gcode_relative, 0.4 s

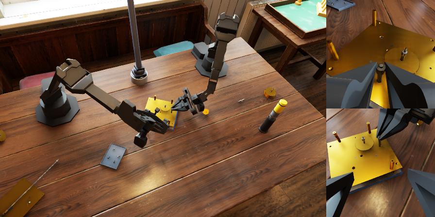R 391 -56 136, -41 61 -68, 82 57 0, 60. L 315 66 62, -17 -84 -51, -98 19 1, 9. Camera 937 -359 1001, -54 31 -78, 42 91 7

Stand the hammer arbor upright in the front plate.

T1 G91 G1 X0.0 Y0.0 Z0.0 A0.0 B0.0 C0.0 S60.2
T2 G91 G1 X-0.2 Y0.3 Z-0.8 A0.3 B0.2 C0.0 S24.3
